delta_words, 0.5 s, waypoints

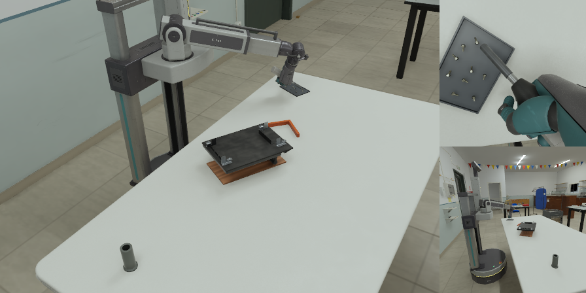R 284 1036 2103, -42 55 72, 2 80 -60, 0, tips 36 65 102, 19 31 73, 6 29 74, -8 26 70, -20 27 69. Base. Camera 1103, -3 57 82, 100 4 0

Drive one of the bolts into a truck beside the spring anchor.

R left 12 up 4 away 36 tipaway 3 ccw 2 tipleft 3t498506496i501499482m499500498r500503483l502500483 B500500500
